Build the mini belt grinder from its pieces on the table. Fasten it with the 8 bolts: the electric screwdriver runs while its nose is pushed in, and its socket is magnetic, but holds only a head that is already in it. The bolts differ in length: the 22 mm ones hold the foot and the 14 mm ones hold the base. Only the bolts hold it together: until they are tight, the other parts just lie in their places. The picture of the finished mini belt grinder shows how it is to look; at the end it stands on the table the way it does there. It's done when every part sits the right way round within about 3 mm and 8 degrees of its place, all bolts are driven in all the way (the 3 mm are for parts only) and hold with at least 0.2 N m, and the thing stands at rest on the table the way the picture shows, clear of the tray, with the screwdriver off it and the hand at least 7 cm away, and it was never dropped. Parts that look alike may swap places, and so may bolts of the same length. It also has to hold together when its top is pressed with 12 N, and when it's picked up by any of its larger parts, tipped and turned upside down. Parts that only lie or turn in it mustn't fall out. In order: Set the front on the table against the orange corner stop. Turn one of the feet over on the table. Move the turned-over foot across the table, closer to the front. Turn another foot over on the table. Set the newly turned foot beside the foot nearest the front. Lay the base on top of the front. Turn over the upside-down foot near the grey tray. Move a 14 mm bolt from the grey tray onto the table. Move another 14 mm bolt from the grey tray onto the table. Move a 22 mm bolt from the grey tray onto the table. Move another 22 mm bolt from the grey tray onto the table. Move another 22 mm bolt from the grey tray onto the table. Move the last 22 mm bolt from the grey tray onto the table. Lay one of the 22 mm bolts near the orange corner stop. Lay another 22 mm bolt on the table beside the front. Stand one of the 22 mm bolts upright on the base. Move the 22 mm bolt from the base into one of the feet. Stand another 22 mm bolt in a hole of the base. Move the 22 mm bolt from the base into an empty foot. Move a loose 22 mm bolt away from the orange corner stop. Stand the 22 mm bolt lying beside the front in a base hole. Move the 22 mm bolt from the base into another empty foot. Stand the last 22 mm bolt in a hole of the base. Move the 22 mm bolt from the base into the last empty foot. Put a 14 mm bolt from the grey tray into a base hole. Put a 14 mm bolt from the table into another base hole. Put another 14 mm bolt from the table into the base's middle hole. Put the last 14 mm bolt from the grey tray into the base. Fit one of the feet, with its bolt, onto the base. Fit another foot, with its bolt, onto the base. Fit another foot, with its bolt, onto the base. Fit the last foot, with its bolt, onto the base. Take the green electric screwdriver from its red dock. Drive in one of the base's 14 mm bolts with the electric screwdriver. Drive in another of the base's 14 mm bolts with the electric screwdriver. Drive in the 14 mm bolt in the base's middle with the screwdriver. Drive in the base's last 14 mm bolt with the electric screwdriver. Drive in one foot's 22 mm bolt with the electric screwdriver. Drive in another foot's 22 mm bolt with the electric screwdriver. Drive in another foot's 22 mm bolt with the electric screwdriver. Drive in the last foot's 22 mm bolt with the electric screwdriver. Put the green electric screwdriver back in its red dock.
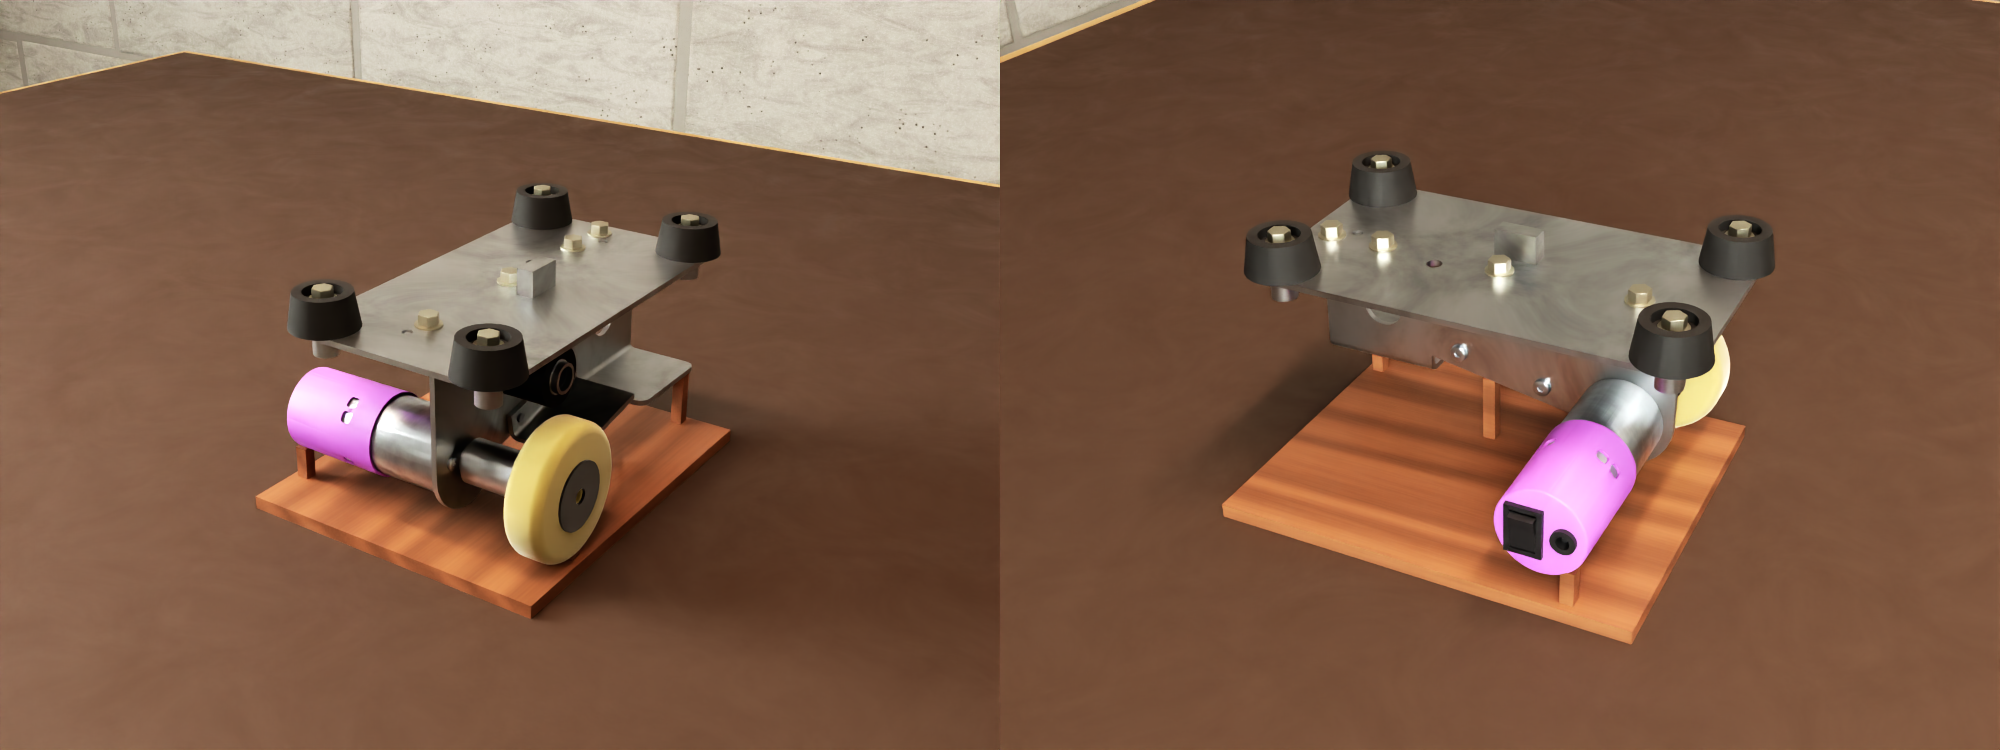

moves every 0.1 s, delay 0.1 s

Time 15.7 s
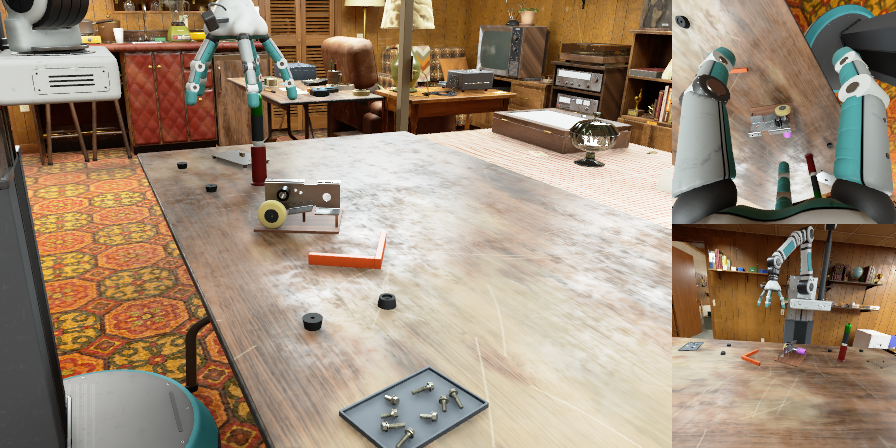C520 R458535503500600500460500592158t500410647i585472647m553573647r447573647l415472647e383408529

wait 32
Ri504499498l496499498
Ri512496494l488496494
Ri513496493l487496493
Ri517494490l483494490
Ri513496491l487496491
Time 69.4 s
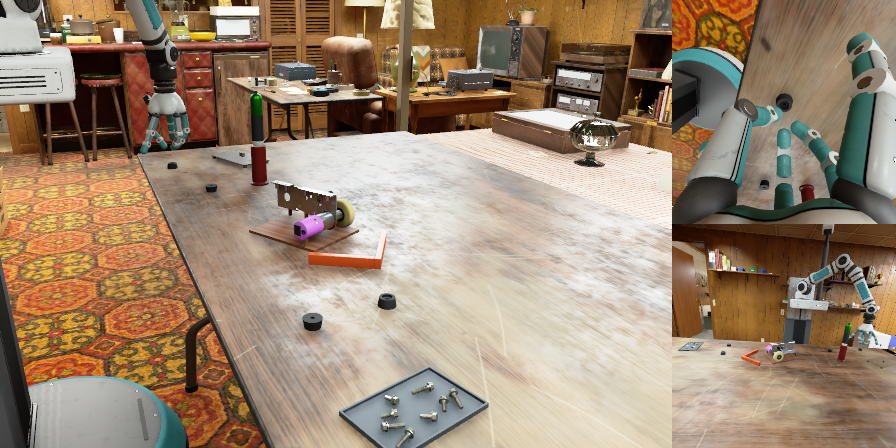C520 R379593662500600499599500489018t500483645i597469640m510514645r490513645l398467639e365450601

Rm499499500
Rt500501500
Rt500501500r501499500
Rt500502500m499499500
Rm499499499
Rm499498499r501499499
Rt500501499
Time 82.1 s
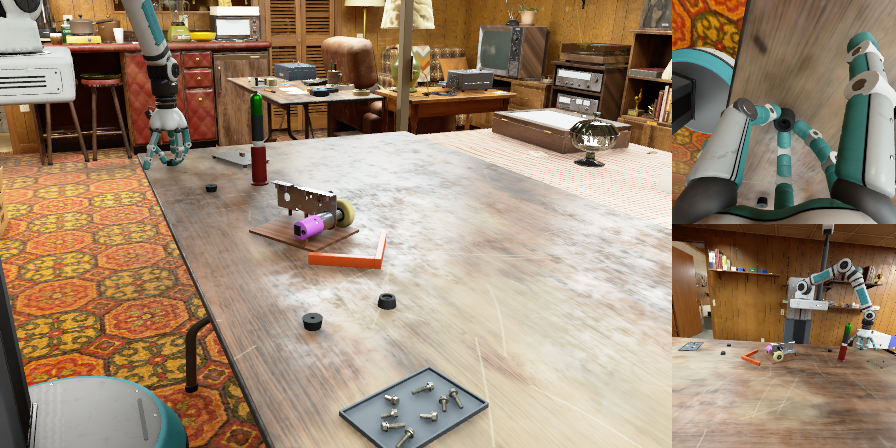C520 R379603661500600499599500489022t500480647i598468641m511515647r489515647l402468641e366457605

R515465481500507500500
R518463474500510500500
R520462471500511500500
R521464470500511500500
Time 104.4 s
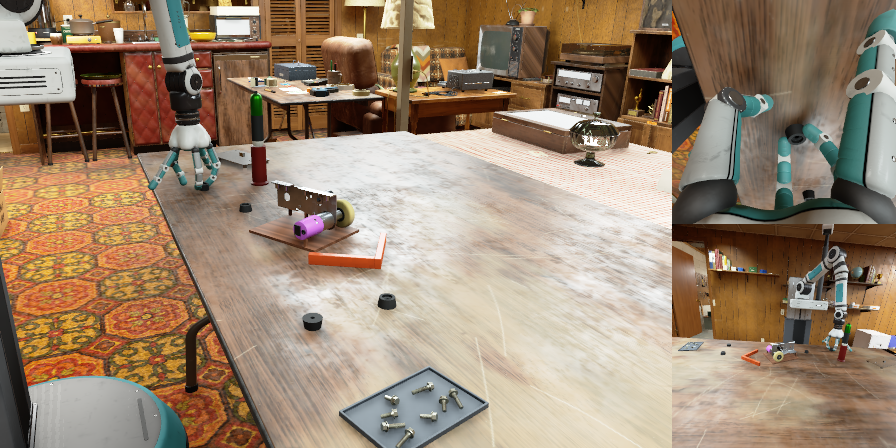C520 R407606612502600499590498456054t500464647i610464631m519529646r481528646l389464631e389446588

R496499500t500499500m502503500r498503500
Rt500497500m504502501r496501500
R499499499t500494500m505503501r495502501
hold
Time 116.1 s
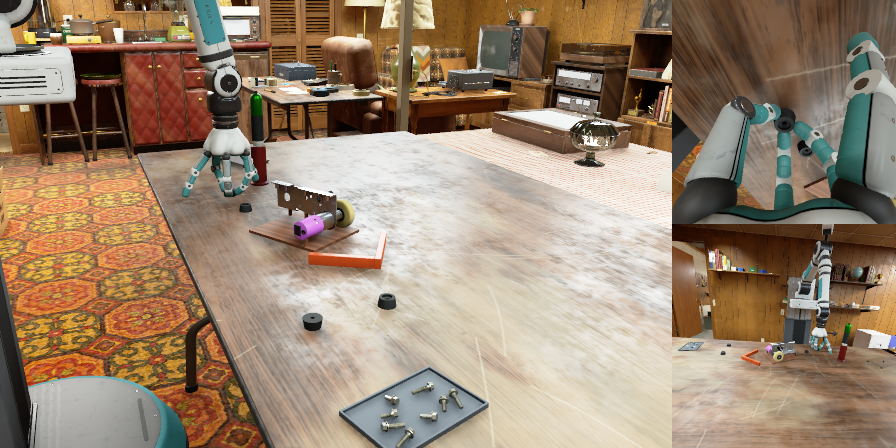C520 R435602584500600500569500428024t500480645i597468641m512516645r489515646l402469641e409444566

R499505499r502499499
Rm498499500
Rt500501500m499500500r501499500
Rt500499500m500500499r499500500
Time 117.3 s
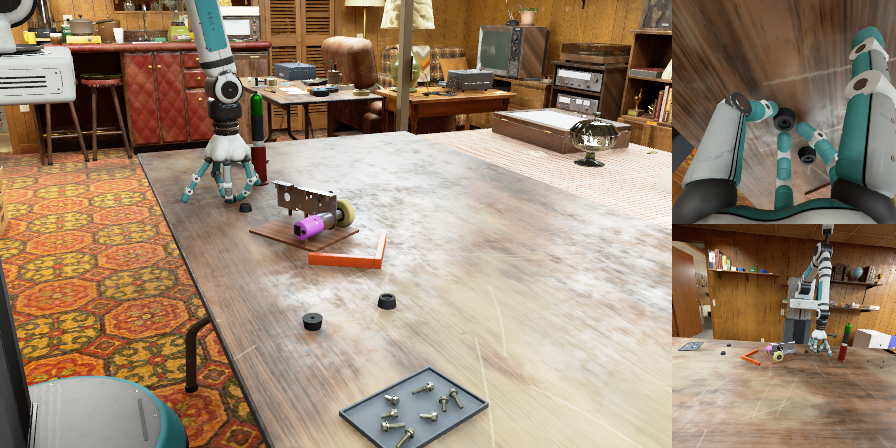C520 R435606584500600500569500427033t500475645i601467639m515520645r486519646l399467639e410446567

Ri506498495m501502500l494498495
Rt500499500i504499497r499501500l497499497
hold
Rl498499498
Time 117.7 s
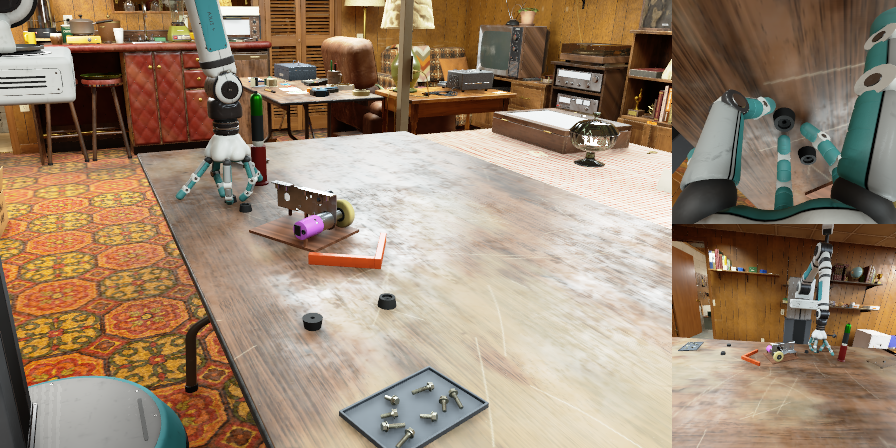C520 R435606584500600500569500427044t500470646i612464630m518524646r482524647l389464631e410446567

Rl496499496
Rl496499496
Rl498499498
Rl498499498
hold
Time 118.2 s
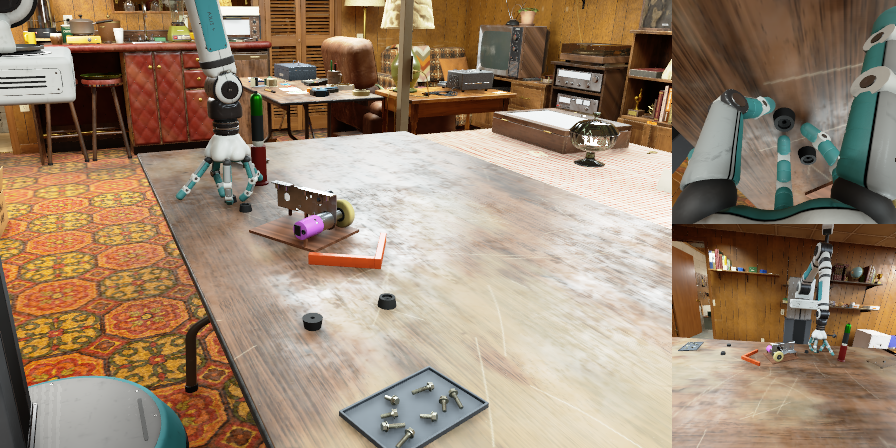C520 R435606584500600500569500427045t500469646i613464629m518525646r482525647l388464630e410446567

Rl499500499
hold
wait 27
R500496499
R500491499
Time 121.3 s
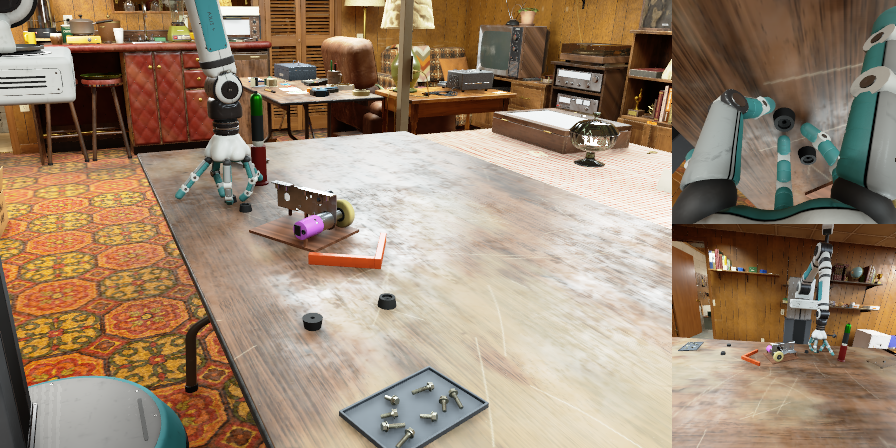C520 R435606584500600500569500427045t500469646i613464629m518525646r482525647l387464629e410446567

R500487498
R499486497
R499489498
hold
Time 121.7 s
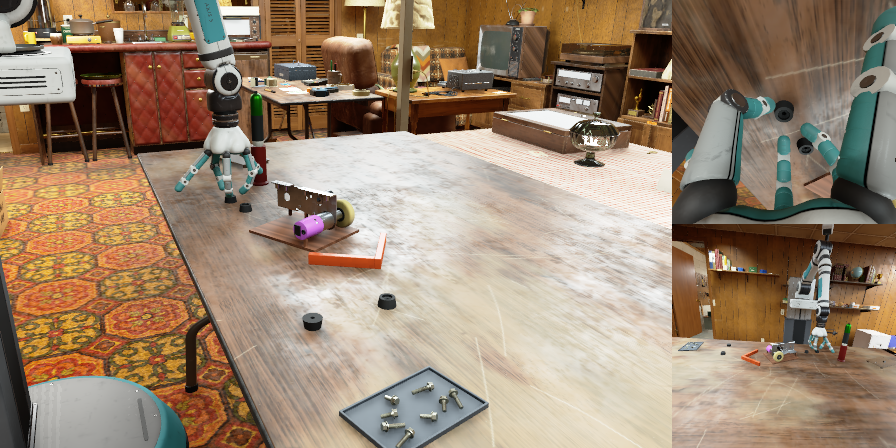C520 R435601584500600500569500427045t500469646i613464629m518525646r482525647l387464629e408442566

hold
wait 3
Rt500495502m503504502r497504501
Rt500479506m513517506r488517505
Rt500462505m522531504r477531504
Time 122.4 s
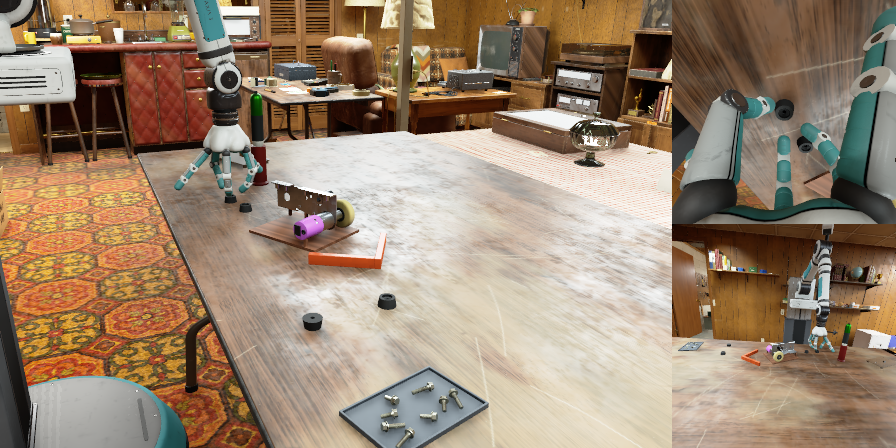C520 R435601584500600500569500427047t500468647i613464629m518525647r481525647l387464629e407441565

Rt500453499m529540499r473537500
Rt500462495m524533495r476533495
Rt500477495
Rt500490497
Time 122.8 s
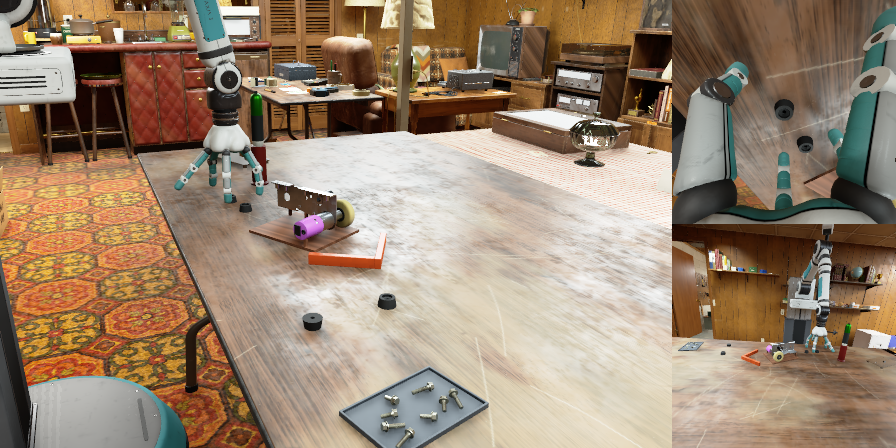C520 R435601584500600500569500427130t500425651i613464629m543559651r458558651l387464629e407441565

hold
hold
hold
hold
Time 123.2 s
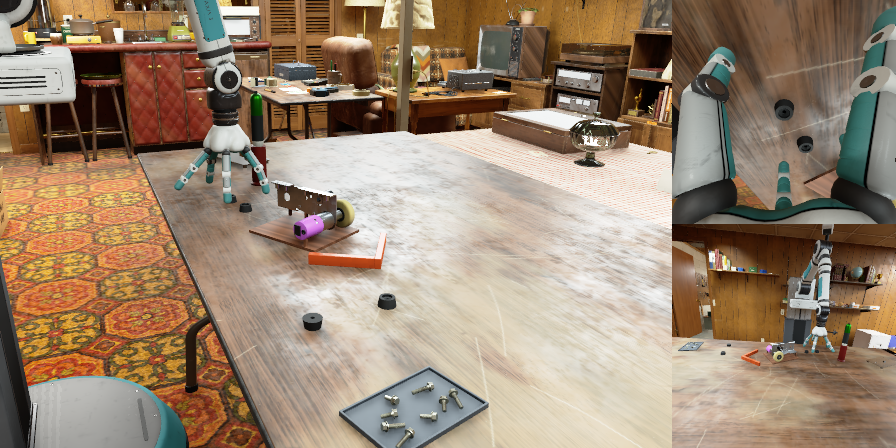C520 R435601584500600500569500427158t500410647i613464629m553572647r447572647l387464629e407441565

hold
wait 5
R498499499500499500500t500503500m499499500r501499500
R494498503500497500500t500506500m497496500r503496500
R488497509500494500500t500509500m495493500r505493500
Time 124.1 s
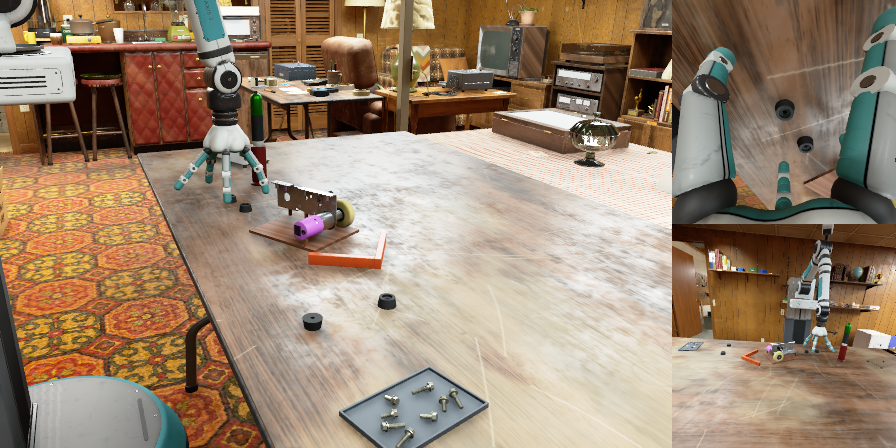C520 R435601584500600500570500428158t500411647i613464629m552572647r448572647l387464629e407441565

R480495516500491500500t500510500m494492500r506492500
R473494522500487500500t500510500m494492500r506491500
R467492529500484500500t500508500m494492500r506491500
R463491533500482500500t500506500m494491500r507491500
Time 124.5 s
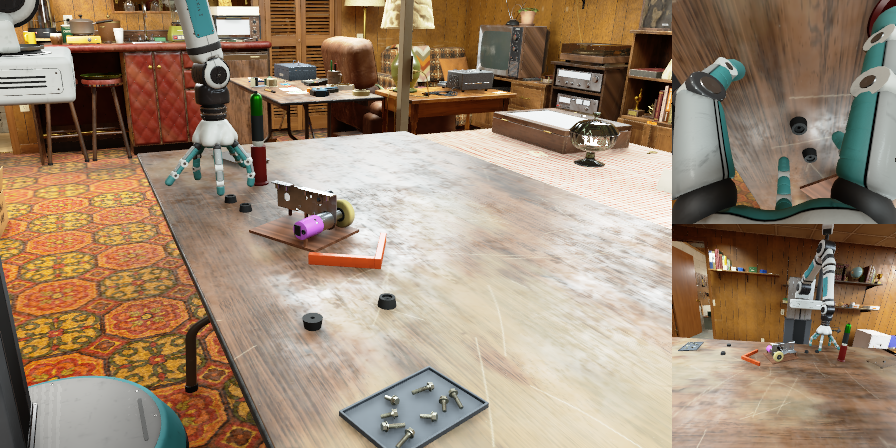C520 R425599592500600500580500440136t500424647i613464629m545562647r455561647l387464629e402439570

R462490533500481500500t500505500m494491500r507491500
R465489533501481501500t500506500m494491500r507491500
R473491536501481501500t500507500m494491500r507491500
R481494540501481501500t500508500m493491500r507491500
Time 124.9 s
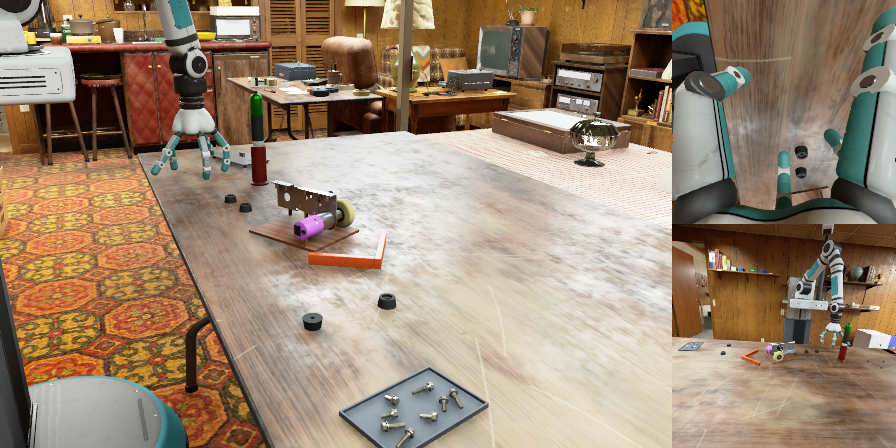C520 R410595607500600500594500465114t500431647i613464629m538551647r463550647l387464629e390436578

R491497546500480500500t500508500m493491500r507491500
R498499550500480500500t500508500m493491500r507491500
R502499551501481501500t500508500m493491499r507491498
R504498549501481501500t500508500m493491495r507490494
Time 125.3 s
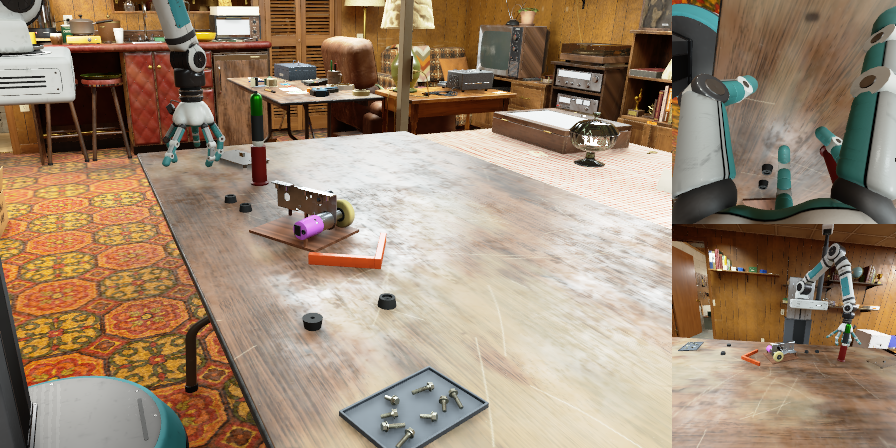C520 R406594627500600499600500494089t500441647i613464629m530541647r471540647l387464629e383439586

R510499547501481500500t500509500m493490491r507490490
R518500546501481500500t500510500m493491489r506491489
R524500544500481500500t500511496m494492490r506492491
R527500542500481500500t500511492m494492494r506492495
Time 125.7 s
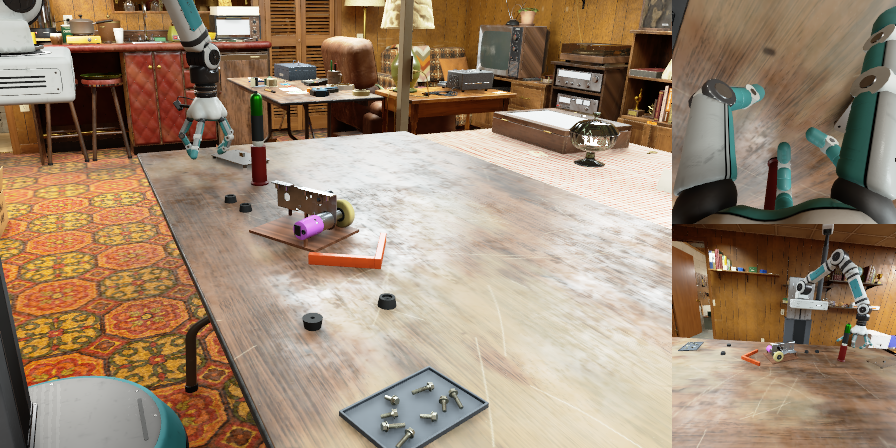C520 R412594648500600500597500522061t500453647i613464629m520528637r480527636l387464629e383448593

R528499540501481500500t500511489m494491497r506491498
R528498540501481500500t500511489m496494499r503495499
R527498541501481499500t500510493m497495499r503496499
R527499540501482499500t500509497m498497500r502497500
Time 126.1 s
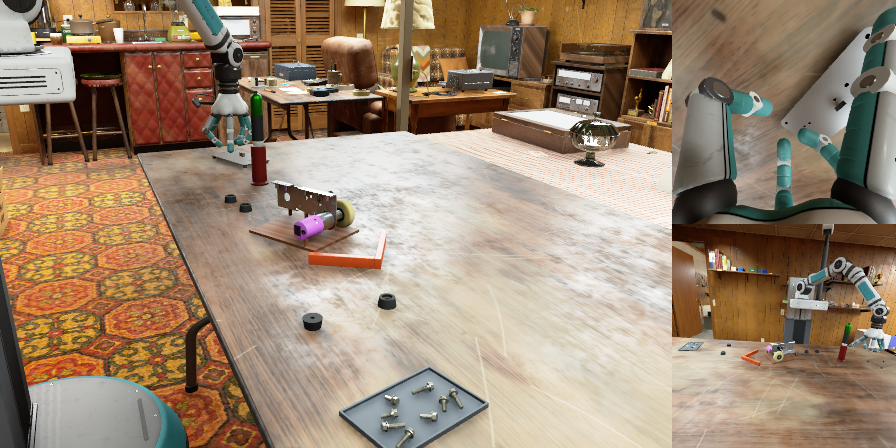C520 R424594667499600499587501549038t500468634i613464629m514520633r486519633l387464629e387461599

R525499536501484500500t500507499r502498500
R523499530501486500500t500506500
R517498521501490499500t500505500
R510498513501494499500t500502499m499499499r501499499l501500501
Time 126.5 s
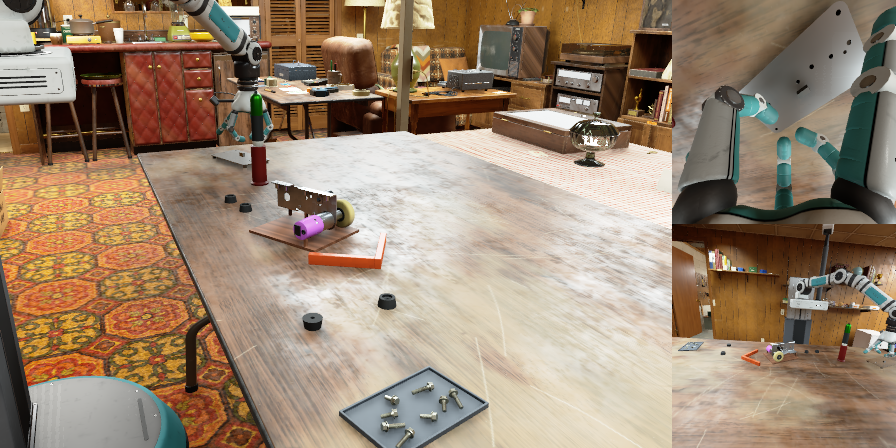C520 R434594681499600499573501568028t500477633i613464629m513517633r488517633l387464629e391480603

R504498506t500504497i498501502m497496497r503496497l504501504
R501499501501499500500t500501500i500500499m499500500r500500501l501500500
Rm500501501r499501501
Rl498499498
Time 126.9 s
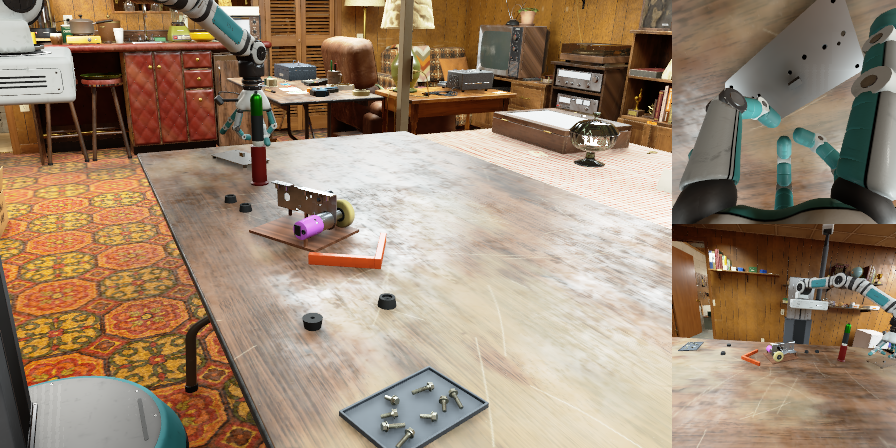C520 R436594684499600500571500571023t500480631i611464631m511515631r489515631l389464631e391486604

hold
Ri500500501
hold
Ri500500501
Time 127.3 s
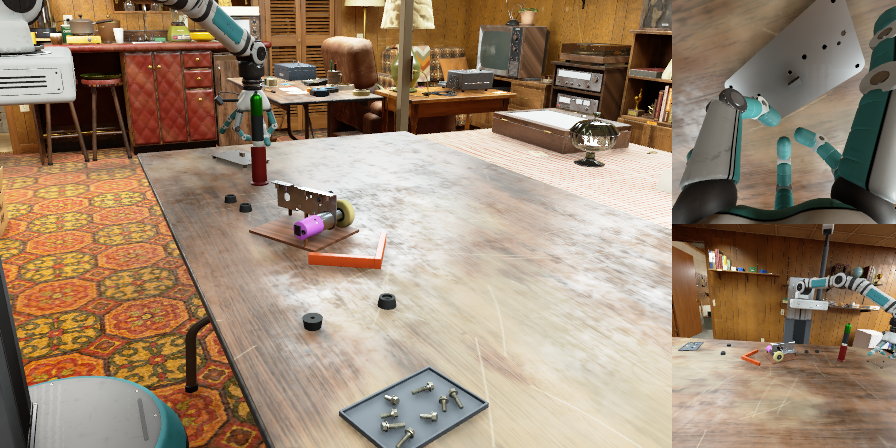C520 R436594684499600500571500571026t500479632i613463629m512517633r488517633l388463630e391486604

hold
hold
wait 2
R498499499
R495502499
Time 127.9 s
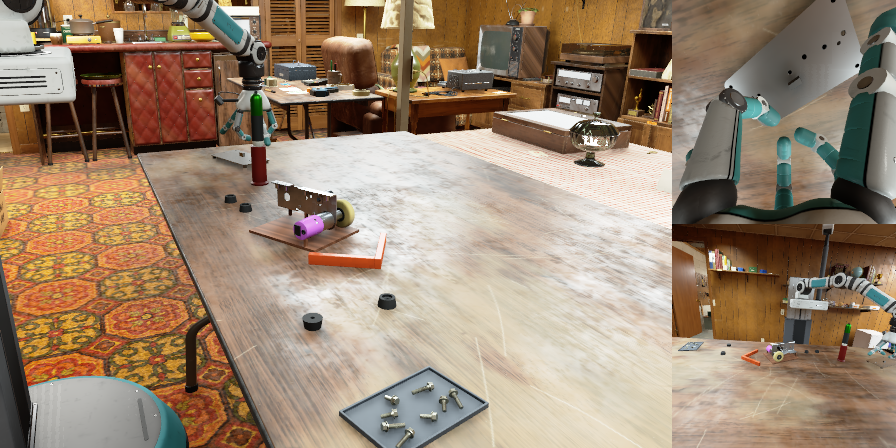C520 R436594684499600500571500571026t500479632i612464631m512517633r488517633l387463629e391486604

R490506501
R485510503
R481514504i502499498
R481516504
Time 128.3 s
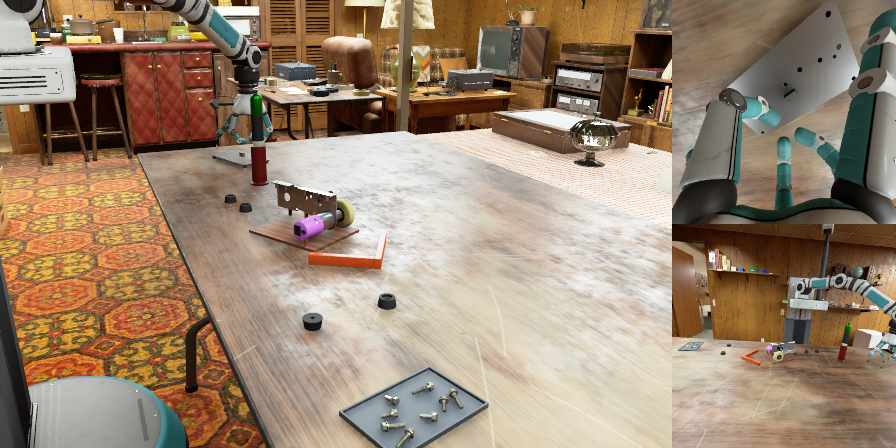C520 R431598686499600500571500571026t500479632i612464631m512517633r488517633l387463629e390487605

R485517503
R491515501
R497514498
R500509498
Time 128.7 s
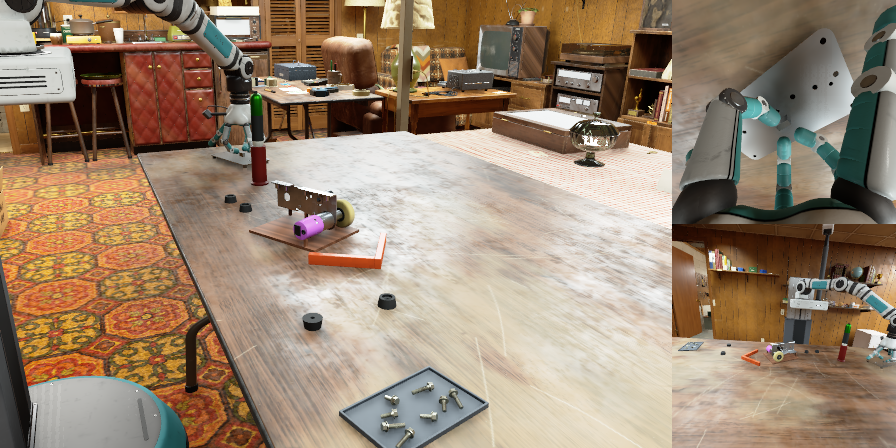C520 R426605687500600500571500571026t500479632i613463629m512517633r488517633l387463629e387491606

R500505498
R500500498500500499500i499500500
R500499498
R499499499500500500500
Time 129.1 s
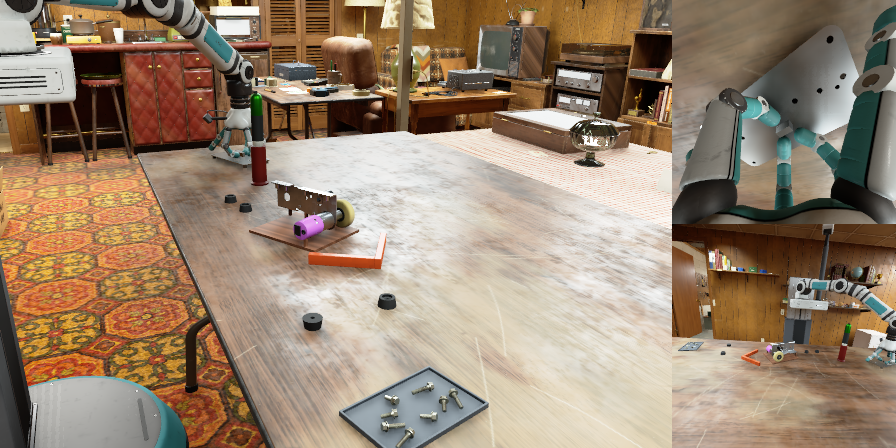C520 R426608686500600500571500571026t500479632i612463630m512517633r488517633l387463629e387494607

hold
Ri501500500
Ri500500501
Ri500500501
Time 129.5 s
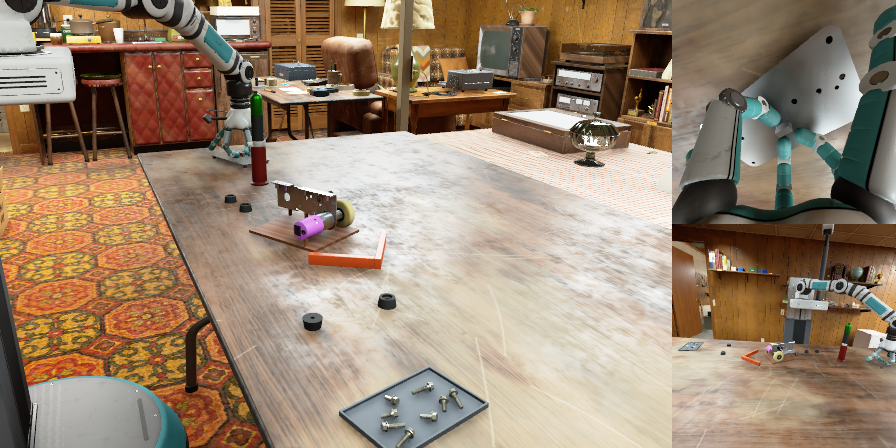C520 R426608687500600500571500571026t500479632i613463629m512517633r488517633l387463629e387494607

hold
hold
R500499498i501500499
R500500498t500503500m498497500r502497500
Rt500505500m497496500r503496500
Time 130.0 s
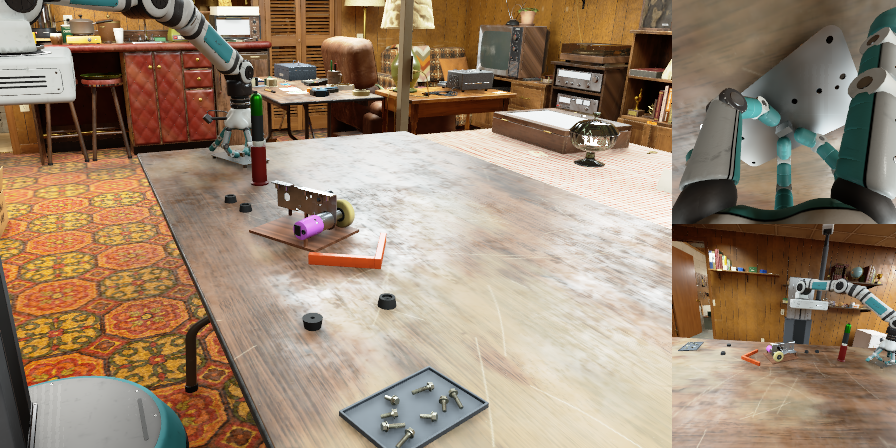C520 R426608687500600500571500571026t500479632i611464631m512517633r488517632l387463629e387494607

hold
Rt500505500m497496500r503496500
Rt500505500m498496500r503496500
Rm498496500r503496500
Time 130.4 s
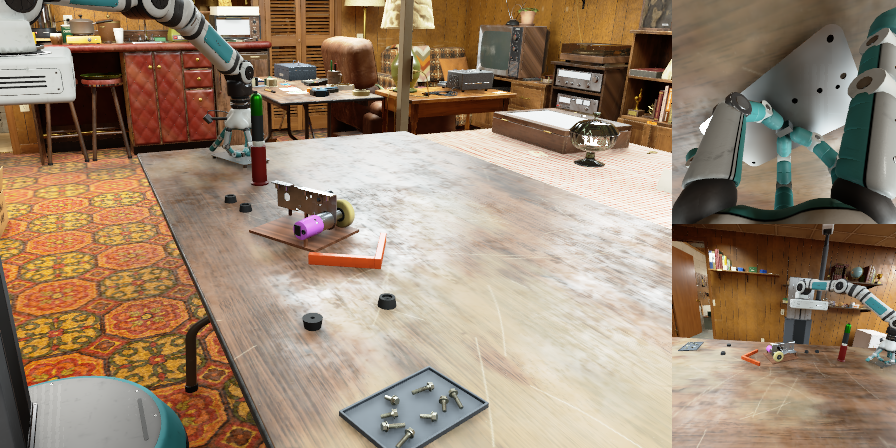C520 R426608687500600500571500571014t500485632i611464631m509512632r491512632l387463629e387495607

Rt500505500m498496500r503496500
R499499499t500499500m497496500r503496500
Rt500500499m499500500r500499500
Rt500505496i500500499m497497496r502497496l501501501
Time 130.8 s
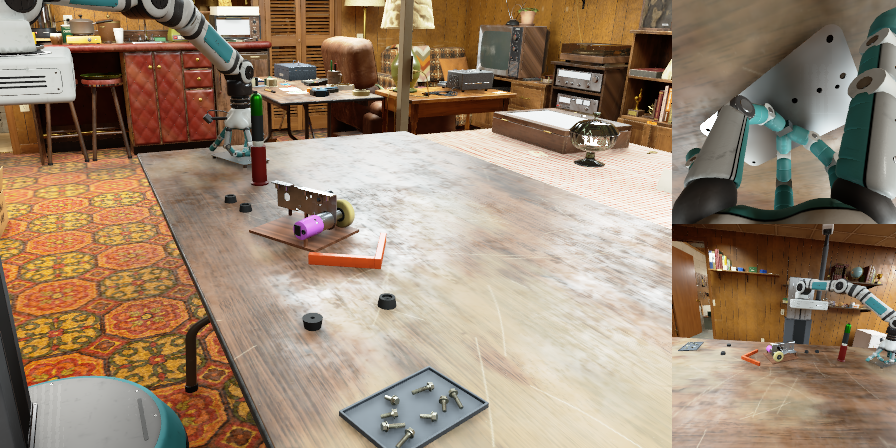C520 R426608687500600500571500571008t500487633i611464631m507509633r493509633l387463629e387495607

Rt500510493i497501502m495495494r505495494l504502504
Rt500512491i495502505m494492492r507492492l507502506
Ri495502504
Ri496501503m494491492l506502505
